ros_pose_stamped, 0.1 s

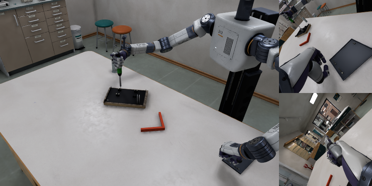R 686 -184 273, -7 100 4, 100 7 3, 0, tips 54 100 78, 22 34 62, 5 29 64, -11 31 69, -28 42 75. L 426 475 46, 0 0 -100, -7 100 0, 0, tips 18 -36 106, 18 -58 108, 6 -44 74, -10 -40 66, -22 -39 60. Base. Camera 1034 867 856, -32 -74 -59, -92 39 0
right_pose: {position: {x: 0.6857, y: -0.1836, z: 0.2735}, orientation: {x: -0.464, y: -0.515, z: -0.498, w: 0.521}}
right_gripper: {position: 0.0000}
right_thumb: {thumb_x: 0.0541, thumb_y: 0.1004, thumb_z: 0.0778}
right_index: {index_x: 0.0224, index_y: 0.0343, index_z: 0.0618}
right_middle: {middle_x: 0.0053, middle_y: 0.0287, middle_z: 0.0636}
right_ring: {ring_x: -0.0109, ring_y: 0.0313, ring_z: 0.0693}
right_little: {little_x: -0.0281, little_y: 0.0416, little_z: 0.0748}
left_pose: {position: {x: 0.4264, y: 0.4748, z: 0.0461}, orientation: {x: 0.036, y: -0.999, z: -0.002, w: 0.002}}
left_gripper: {position: 0.0005}
left_thumb: {thumb_x: 0.0178, thumb_y: -0.0355, thumb_z: 0.1062}
left_index: {index_x: 0.0183, index_y: -0.0584, index_z: 0.1075}
left_middle: {middle_x: 0.0065, middle_y: -0.0436, middle_z: 0.0743}
left_ring: {ring_x: -0.0096, ring_y: -0.0403, ring_z: 0.0657}
left_little: {little_x: -0.0216, little_y: -0.0394, little_z: 0.0597}
base: {forward: 0.0000, left: 0.0000, turn_left: 0.000}

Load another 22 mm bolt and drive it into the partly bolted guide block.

right_pose: {position: {x: 0.6836, y: -0.1873, z: 0.2730}, orientation: {x: -0.461, y: -0.514, z: -0.501, w: 0.522}}
right_index: {index_x: 0.0224, index_y: 0.0351, index_z: 0.0612}
right_middle: {middle_x: 0.0052, middle_y: 0.0323, middle_z: 0.0591}
right_ring: {ring_x: -0.0108, ring_y: 0.0331, ring_z: 0.0664}
right_little: {little_x: -0.0283, little_y: 0.0425, little_z: 0.0742}
left_pose: {position: {x: 0.4261, y: 0.4749, z: 0.0461}, orientation: {x: 0.036, y: -0.999, z: -0.001, w: 0.002}}
left_gripper: {position: 0.0000}
left_thumb: {thumb_x: 0.0176, thumb_y: -0.0353, thumb_z: 0.1059}
left_index: {index_x: 0.0185, index_y: -0.0585, index_z: 0.1075}
left_middle: {middle_x: 0.0065, middle_y: -0.0432, middle_z: 0.0740}
left_ring: {ring_x: -0.0097, ring_y: -0.0407, ring_z: 0.0650}
left_little: {little_x: -0.0215, little_y: -0.0394, little_z: 0.0598}
